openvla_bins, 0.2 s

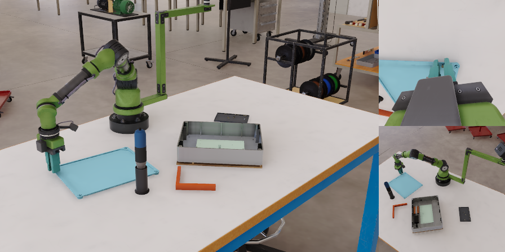R -469 145 1641, 0 92 40, -75 -27 61, 14. Camera 803, 0 -92 -39

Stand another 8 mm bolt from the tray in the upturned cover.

128 128 128 128 128 128 31
